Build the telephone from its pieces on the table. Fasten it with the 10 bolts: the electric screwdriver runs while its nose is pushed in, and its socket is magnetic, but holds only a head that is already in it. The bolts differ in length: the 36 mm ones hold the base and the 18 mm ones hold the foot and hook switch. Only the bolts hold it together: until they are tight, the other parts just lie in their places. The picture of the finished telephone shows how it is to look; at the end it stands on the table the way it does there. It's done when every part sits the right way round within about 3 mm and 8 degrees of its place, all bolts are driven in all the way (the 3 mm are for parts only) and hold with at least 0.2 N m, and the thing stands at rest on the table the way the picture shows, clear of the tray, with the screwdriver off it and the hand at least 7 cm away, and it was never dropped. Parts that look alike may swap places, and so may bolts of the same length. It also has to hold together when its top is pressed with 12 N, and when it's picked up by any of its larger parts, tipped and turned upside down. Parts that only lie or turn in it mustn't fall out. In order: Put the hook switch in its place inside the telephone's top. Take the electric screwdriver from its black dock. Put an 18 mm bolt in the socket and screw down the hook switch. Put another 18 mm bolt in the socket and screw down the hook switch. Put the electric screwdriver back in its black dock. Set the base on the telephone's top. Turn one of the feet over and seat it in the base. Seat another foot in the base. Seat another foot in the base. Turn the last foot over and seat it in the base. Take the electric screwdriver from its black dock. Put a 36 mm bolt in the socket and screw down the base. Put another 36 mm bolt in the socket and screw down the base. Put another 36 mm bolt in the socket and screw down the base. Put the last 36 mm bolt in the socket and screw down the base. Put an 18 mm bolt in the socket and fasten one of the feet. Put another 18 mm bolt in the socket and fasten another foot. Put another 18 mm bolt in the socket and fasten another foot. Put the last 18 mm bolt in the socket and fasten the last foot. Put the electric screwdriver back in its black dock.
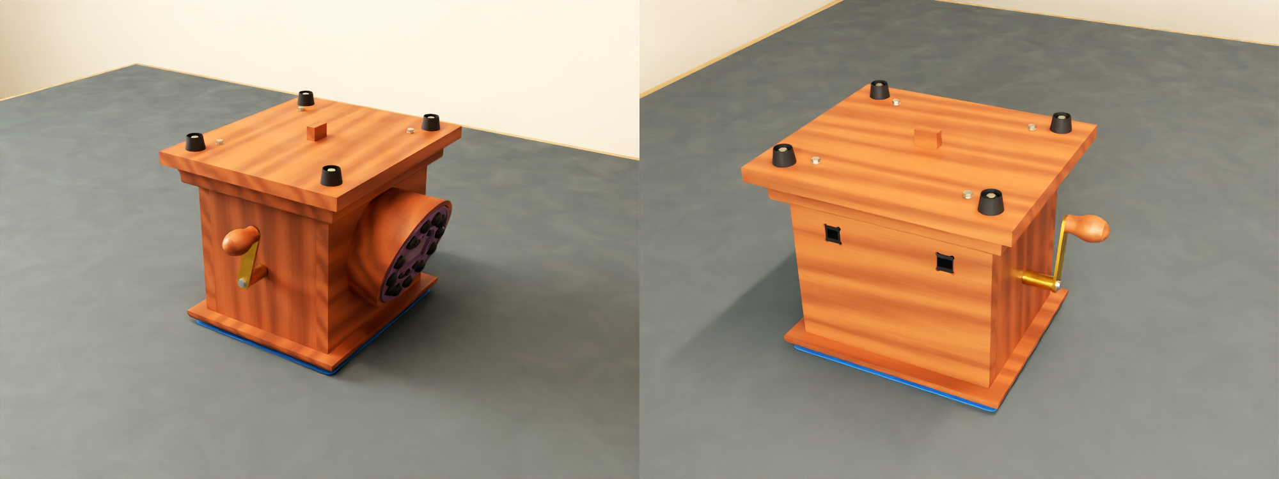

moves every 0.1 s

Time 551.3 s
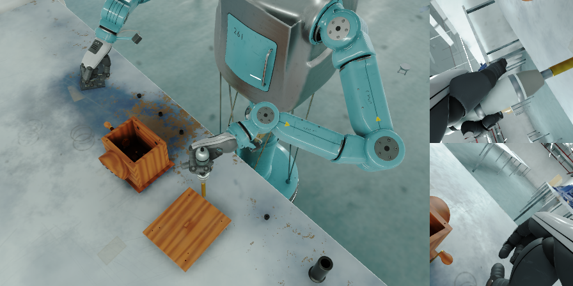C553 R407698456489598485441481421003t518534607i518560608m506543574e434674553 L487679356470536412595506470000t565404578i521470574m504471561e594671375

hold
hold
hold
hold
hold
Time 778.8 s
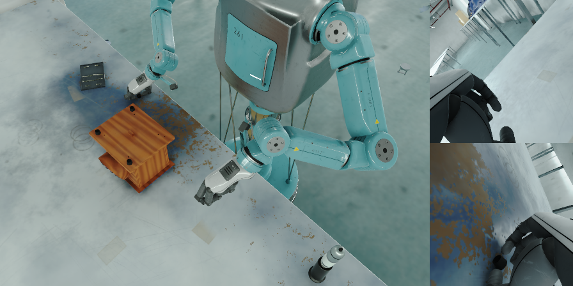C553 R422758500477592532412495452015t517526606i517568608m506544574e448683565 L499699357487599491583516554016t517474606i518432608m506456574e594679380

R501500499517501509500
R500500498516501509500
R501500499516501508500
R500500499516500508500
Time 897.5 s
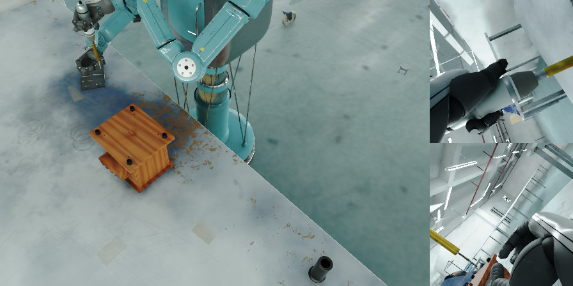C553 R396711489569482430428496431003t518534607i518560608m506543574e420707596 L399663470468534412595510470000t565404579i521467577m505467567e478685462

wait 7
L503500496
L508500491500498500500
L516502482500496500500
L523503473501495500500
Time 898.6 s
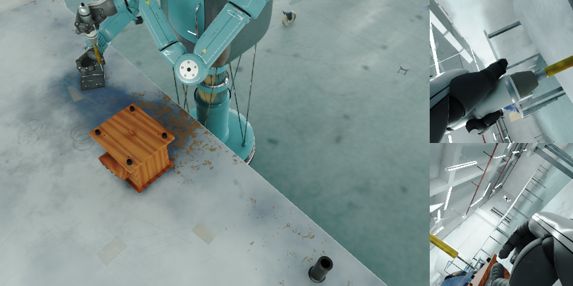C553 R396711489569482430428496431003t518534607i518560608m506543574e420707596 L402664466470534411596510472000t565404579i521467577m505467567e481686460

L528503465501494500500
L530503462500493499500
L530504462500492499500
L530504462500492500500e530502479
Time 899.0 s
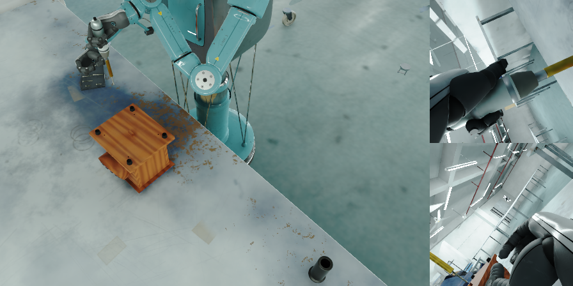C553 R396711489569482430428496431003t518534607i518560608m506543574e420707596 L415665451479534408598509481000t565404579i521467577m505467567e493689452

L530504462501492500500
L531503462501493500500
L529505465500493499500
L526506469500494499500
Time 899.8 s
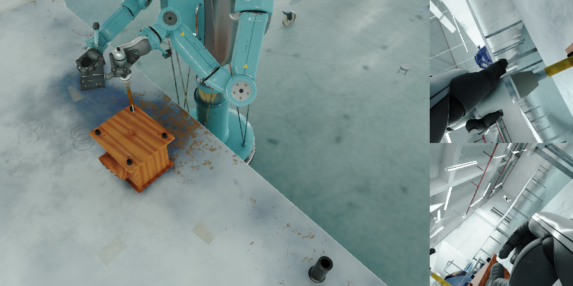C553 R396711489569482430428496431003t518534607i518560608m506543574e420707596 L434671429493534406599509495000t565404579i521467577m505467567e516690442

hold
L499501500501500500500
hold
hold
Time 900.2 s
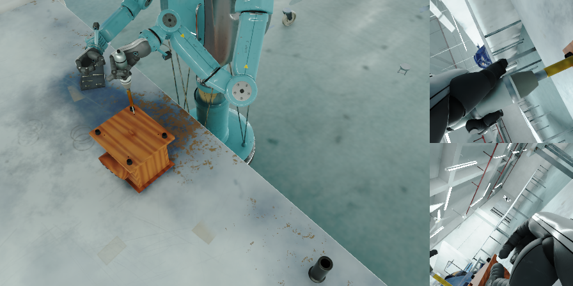C553 R396711489569482430428496431003t518534607i518560608m506543574e420707596 L434672429493534406599509496000t565404579i521467577m505467567e516691443

hold
hold
hold
hold
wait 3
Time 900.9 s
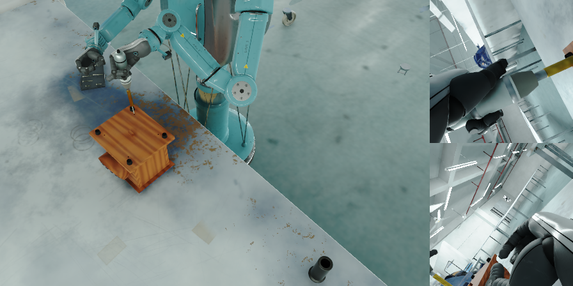C553 R396711489569482430428496431003t518534607i518560608m506543574e420707596 L434672429493534406599509496000t565404579i521467577m505467567e516691443

R502499499
R505496496500497499500
R511491492500493498500
R517487489500489498500
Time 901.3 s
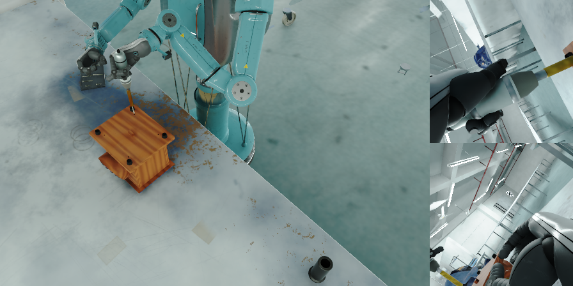C553 R399708486573480434432498426003t518534607i518560608m506543574e419707595 L434672429493534406599509496000t565404579i521467577m505467567e516691443

R523483486500485497500
R529480485501481497500e485496486
R535478485503478497500
R540479486506475497500
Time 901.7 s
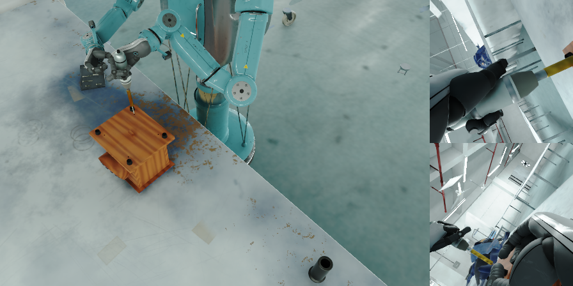C553 R413700481587478456456502410003t518534607i518560608m506543574e412705590 L434672429493534406600509496000t565404579i521467577m505467567e516691443

R543481489510473498500e476488480
R546484493515471500500
R547489498519470503500e473483477
R544497503524471506500
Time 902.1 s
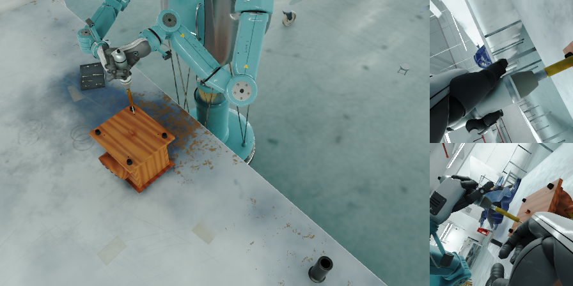C553 R433695481598485491495524403003t518534607i518560608m506543574e402699581 L434672429493534406600509496000t565404579i521467577m505467567e516690443

R539505509529474509500
R531512515534478513500
R523517520537483517500
R512521524539488521500
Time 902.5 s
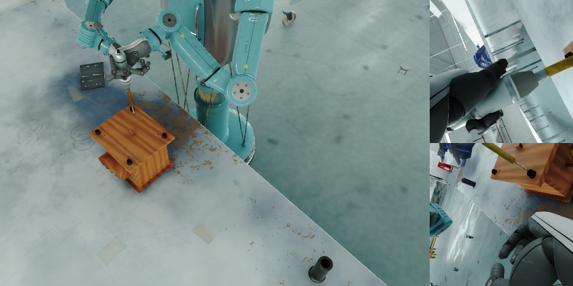C553 R445701488598502517511568428003t518534607i518560608m506543574e390689572 L434672429493534406599509496000t565404579i521467577m505467567e516691443

R502524528539494524500e474466487
R492525530538500527500
R481525532536506529500e478463493
R472523532534510532500
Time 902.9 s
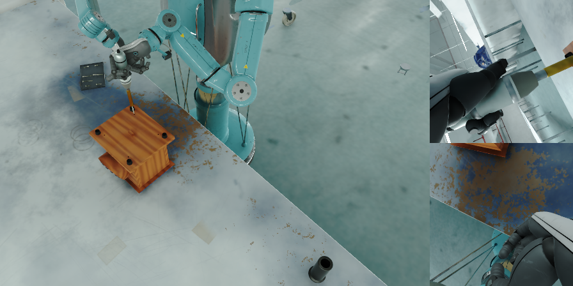C553 R440712501593529523477594473003t518534607i518560608m506543574e381675568 L434672429493534406599509496000t565404579i521467577m505467567e516691443

R464520532530514534500e482463496
R458517531526517535500e484463498
R452512530522520536500e487464500
R450506529518521537500e490467501
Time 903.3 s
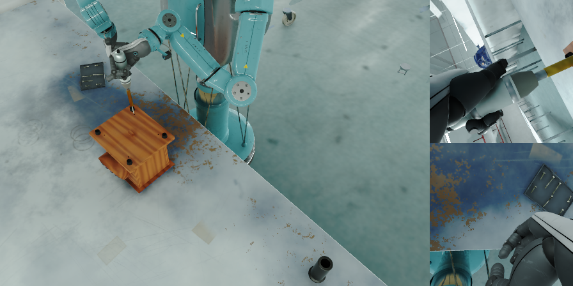C553 R420720514574566517432572516003t518534607i518560608m506543574e374660568 L434672429493534406599509496000t565404579i521467577m505467567e516690443

R449501527513521536500e491469502 L501500501
R450496526509521534500e493471503
R452492524506520532500e495473504
R456489522504518530500e496475504
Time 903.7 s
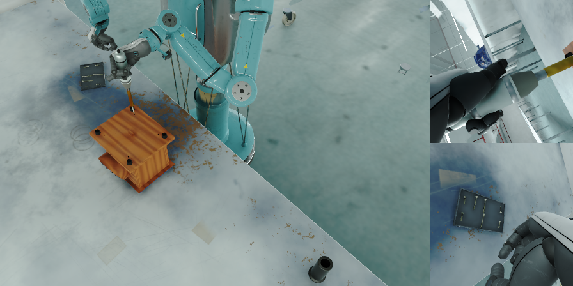C553 R398719524539592508417531546003t518534607i518560608m506543574e371647570 L434672429493534406599509496000t565404579i521467577m505467567e516691443

R461487519502516527500e497479503
R467487516500514524500e498482504
R472487514499512520500
R478488512499510516500e499487503
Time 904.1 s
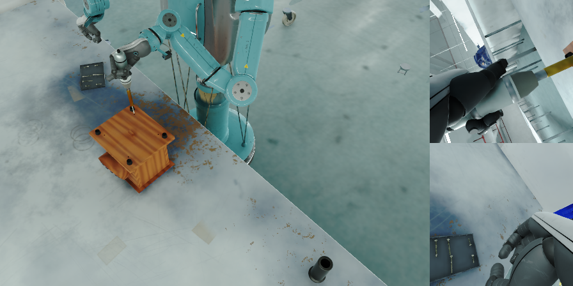C553 R383714530509600502422505562003t518534607i518560608m506543574e370639572 L434672429493534406599509496000t565404579i521467577m505467567e516690443

R483491510499507513500
R489493506499505509500
R494496503
hold
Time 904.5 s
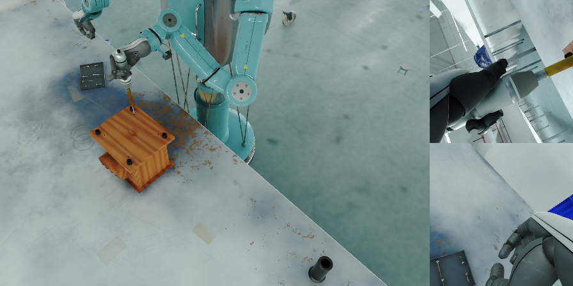C553 R378711532498600501426498567003t518534607i518560608m506543574e369637573 L434672429493534406599509496000t565404579i521467577m505467567e516691443

R500500500
hold
hold
R500500500500500501500
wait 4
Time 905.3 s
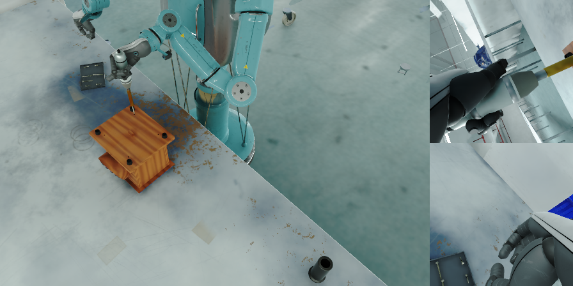C553 R378711532497600501426498567003t518534607i518560608m506543574e369637573 L434672429493534406599509496000t565404579i521467577m505467567e516691443

hold
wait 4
R500501500
R500507500
R501515501e501505495
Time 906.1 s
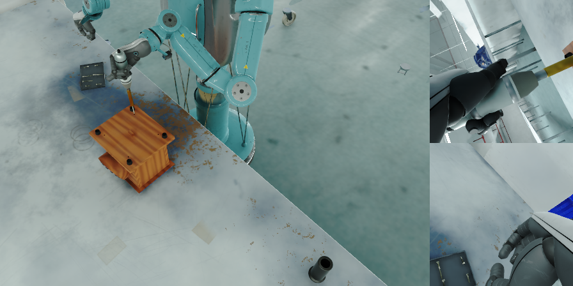C553 R378713532497600501426498567003t518534607i518560608m506543574e369638573 L434672429493534406599509496000t565404579i521467577m505467567e516691443

R501526501
R500535500501500500500
R500542500
R500544500
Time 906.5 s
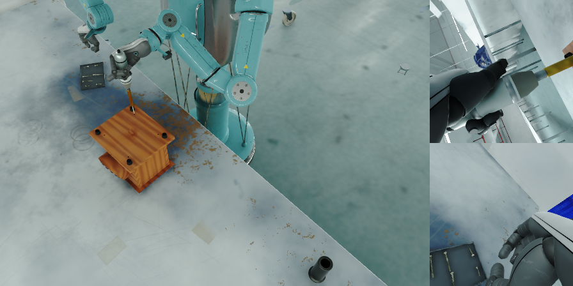C553 R379729532498600502426497567003t518534607i518560608m506543574e370645569 L434673429493534406600509496000t565404579i521467577m505467567e516691443

R501544501e506524489
R501540500500500501500
R500534500e507524495
R500528500
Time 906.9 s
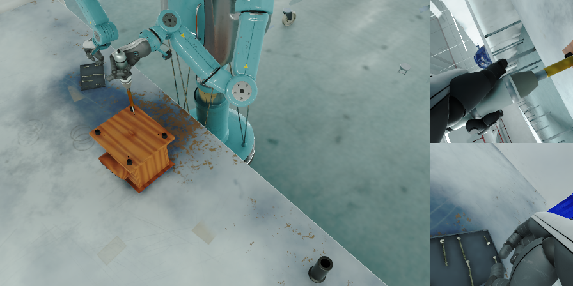C553 R379745532497600503426496567003t518534607i518560608m506543574e373655566 L434672429493534406599509496000t565404579i521467577m505467567e516691443

R500519500e504517502
R500511500
R500505501
hold
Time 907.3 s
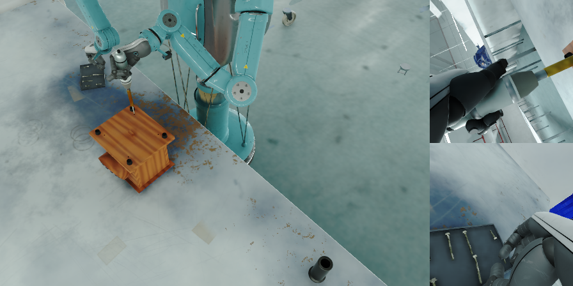C553 R379749532497600502426496567003t518534607i518560608m506543574e374660566 L434673429493534406600509496000t565404579i521467577m505467567e516691443

hold
hold
hold
hold
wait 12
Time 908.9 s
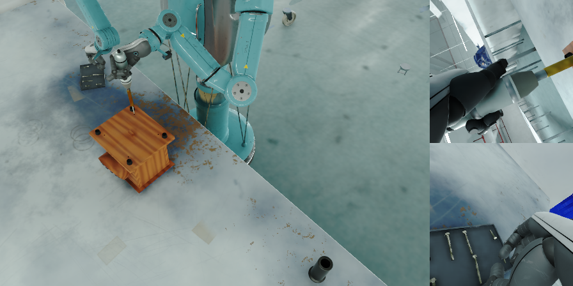C553 R379749532497600502426496567003t518534607i518560608m506543574e374660566 L434672429493534406599509496000t565404579i521467577m505467567e516691443

hold
hold
hold
hold
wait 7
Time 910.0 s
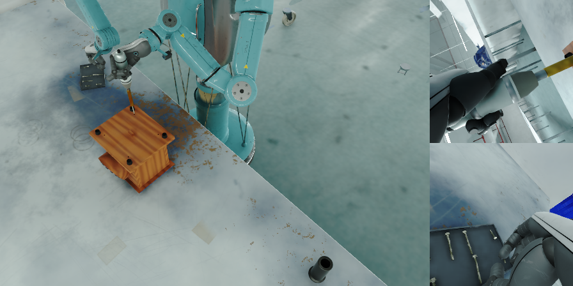C553 R379749532497600502426496567003t518534607i518560608m506543574e374660566 L434672429493534406599509496000t565404579i521467577m505467567e516691443

hold
hold
hold
hold
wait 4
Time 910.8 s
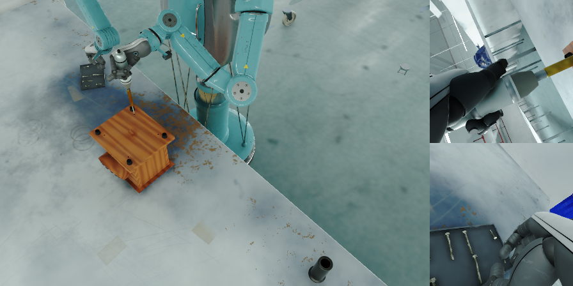C553 R379749532497600502426496567003t518534607i518560608m506543574e374660566 L434672429493534406599509496000t565404579i521467577m505467567e516691443

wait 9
Lm500497493
hold
hold
hold
hold
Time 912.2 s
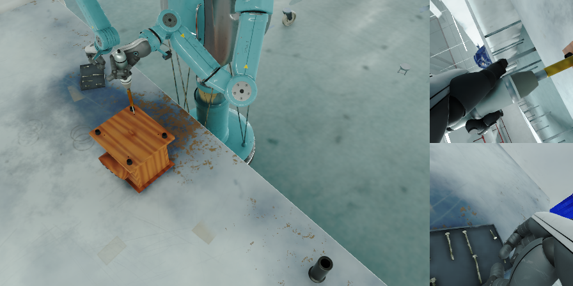C553 R379749532497600502426496567003t518534607i518560608m506543574e374660566 L434672429493534406599509496000t565404579i521467577m505467567e516691443

hold
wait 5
L500500500
L499501500
L499502499
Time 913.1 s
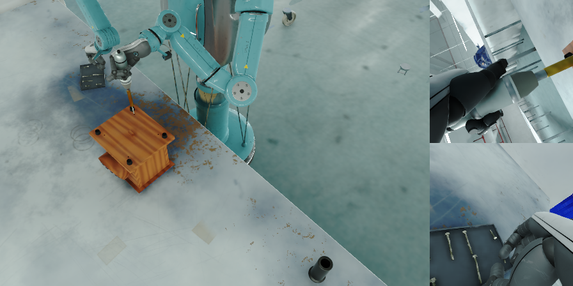C553 R379749532497600502426496567003t518534607i518560608m506543574e374660566 L434673429493534406599509496000t565404579i521467577m505467567e516691443

L500502499
L500502499
L500502500
hold
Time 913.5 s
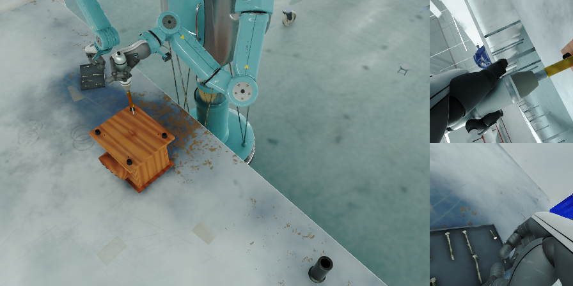C553 R379749532497600502426496567003t518534607i518560608m506543574e374660566 L434674428493534406599509496000t565404579i521467577m505467567e517691443

L500501500
L500501500
L501502500
L500500500
hold
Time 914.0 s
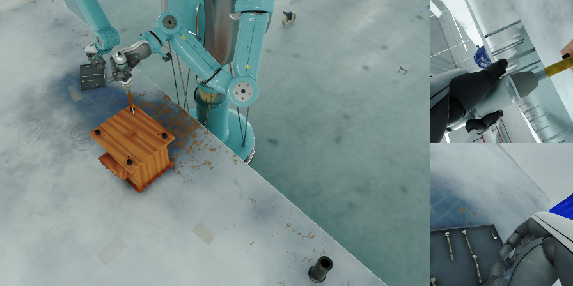C553 R379749532497600502426496567003t518534607i518560608m506543574e374660566 L434674429493535406599509496000t565404579i521467577m505467567e517691443

hold
hold
hold
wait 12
L500499500
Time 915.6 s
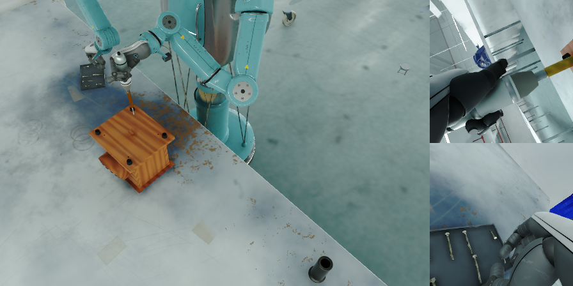C553 R379749532497600502426496567003t518534607i518560608m506543574e374660566 L434674428493535406599509496000t565404579i521467577m505467567e517691443

L500498500
L500497500
L500497500
hold
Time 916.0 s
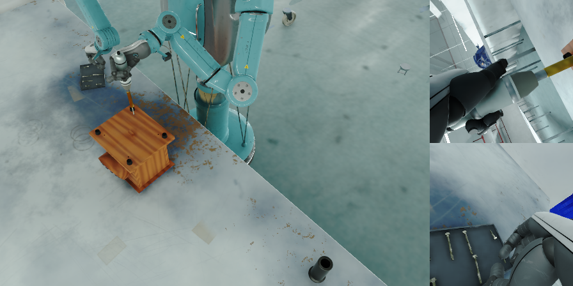C553 R379749532497600502426496567003t518534607i518560608m506543574e374660566 L434673428493534406600509496000t565404579i521467577m505467567e517691443

hold
L501499500
hold
hold
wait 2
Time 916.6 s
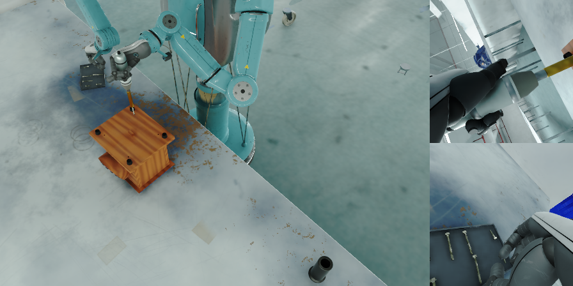C553 R379749532497600502426496567003t518534607i518560608m506543574e374660566 L434673428493534406599509496000t565404579i521467577m505467567e517691443

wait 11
L500500501
hold
hold
L500501501
hold
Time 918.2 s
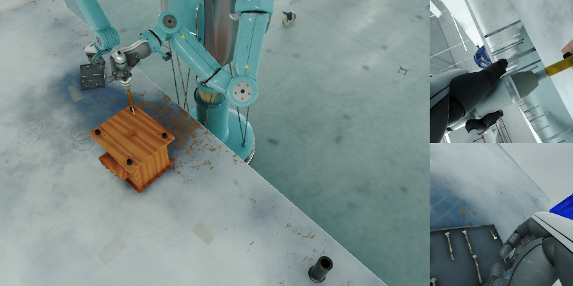C553 R379749532497600502426496567003t518534607i518560608m506543574e374660566 L434673428493534406599509496000t565404579i521467577m505467567e517691443

L500502501
hold
L500502500
L500502500
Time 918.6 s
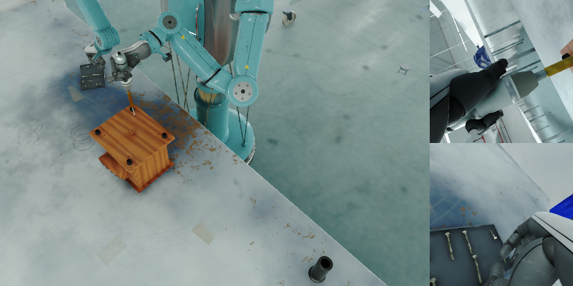C553 R379749532497600502426496567003t518534607i518560608m506543574e374660566 L434674429493534406599509496000t565404579i521467577m505467567e517691443

L500503500
L500503500
L500504500
L500504500
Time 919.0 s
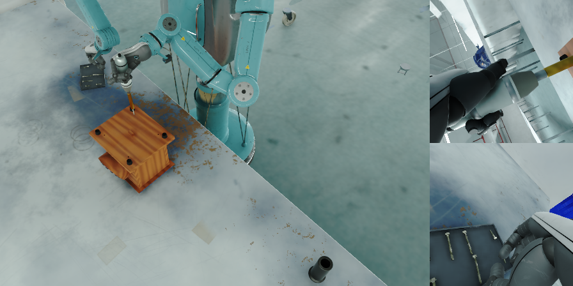C553 R379749532497600502426496567003t518534607i518560608m506543574e374660566 L434676429493534406599509496000t565404579i521467577m505467567e518692444

L501505500
L501505500
L500505500
L500505500
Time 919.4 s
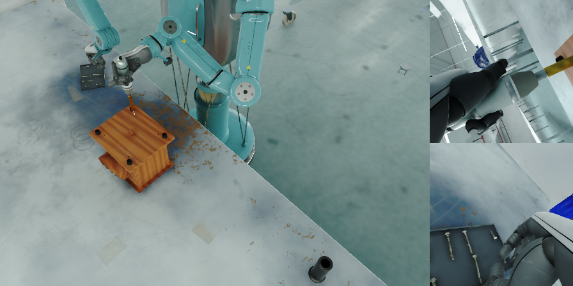C553 R379749532497600502426496567003t518534607i518560608m506543574e374660566 L434678428493534406599509496000t565404579i521467577m505467567e520692444

L500505500
L500504500
L500503500
L500503500
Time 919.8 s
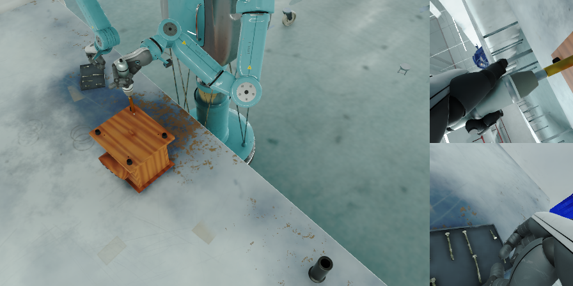C553 R379749532497600502426496567003t518534607i518560608m506543574e374660566 L434680428493534406599509496000t565404579i521467577m505467567e521693445

hold
hold
hold
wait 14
L500500500
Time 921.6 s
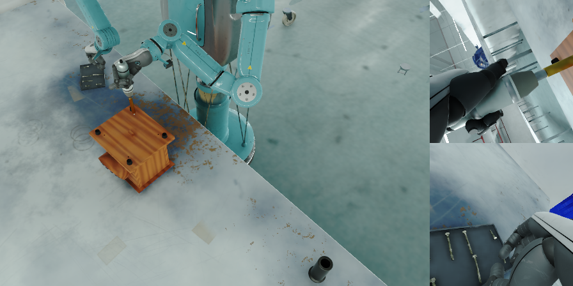C553 R379749532497600502426496567003t518534607i518560608m506543574e374660566 L434681428493534406599509496000t565404579i521467577m505467567e521693445

L500501500
L500502500
L500503501
L500504501
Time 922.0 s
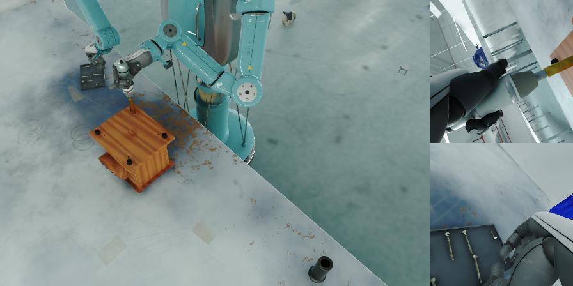C553 R379749532497600502426496567003t518534607i518560608m506543574e374660566 L434681429493534406599509496000t565404579i521467577m505467567e521693445

L500506500
L500507500i501501493m500497493
L500507500
L500506500
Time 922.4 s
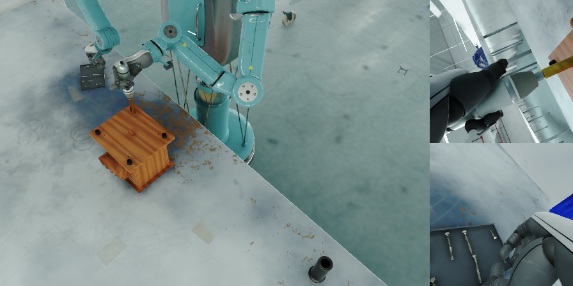C553 R379749532497600502426496567003t518534607i518560608m506543574e374660566 L434682429493535407599510496000t565404579i521468577m505468566e522694445

hold
Lm500497493
L500505500
hold
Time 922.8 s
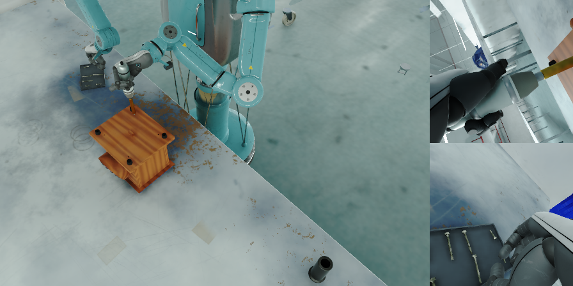C553 R379749532497600502426496567003t518534607i518560608m506543574e374660566 L434683428493535407599510496000t565404579i521468576m505468566e522694445

L500505500i500500493
hold
L500505500
hold
